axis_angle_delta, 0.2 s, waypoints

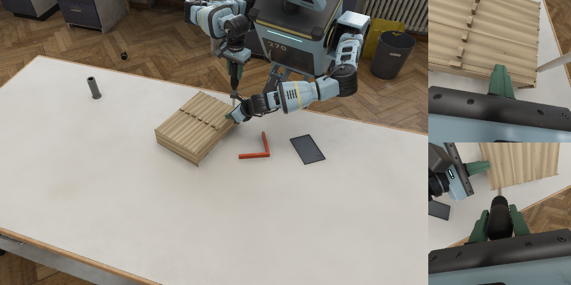R 505 -57 275, 0 0 -100, -5 -100 0, 36. L 583 -36 112, -3 -71 -71, -100 5 0, 0. Base. Camera 1453 501 1107, -54 -38 -75, -56 83 -2

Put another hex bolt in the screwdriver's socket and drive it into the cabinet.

right position: 0.0 0.0 -0.1; rotation: -0.60 -0.78 -0.17 0.1; gripper: 0.0
left position: -0.1 0.0 0.1; gripper: 0.0
base: 0.0 0.0 0.0
